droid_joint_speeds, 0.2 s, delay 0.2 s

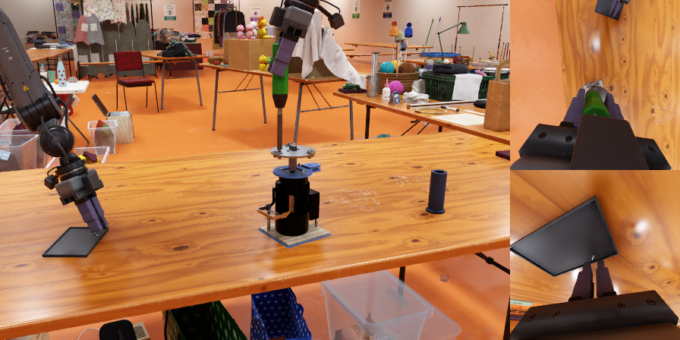R joints -15 49 -74 75 18 -6 36, 84 -315 792, 32 24 -92, -62 79 -1, 11. L joints 73 29 -99 113 -63 -8 50, 324 16 1143, -17 -30 -94, -87 49 0, 37. Torso joints 719. Base. Camera 1160 -602 1236, -79 53 -29, 56 83 -1

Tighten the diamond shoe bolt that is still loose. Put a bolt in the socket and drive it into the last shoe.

[0.00, 0.00, 0.00, 0.00, 0.00, 0.00, 0.00, 0.88, -0.01, 0.00, -0.01, -0.01, 0.01, -0.01, -0.01, 1.00, 0.000, 0.000, 0.000, 0.00]
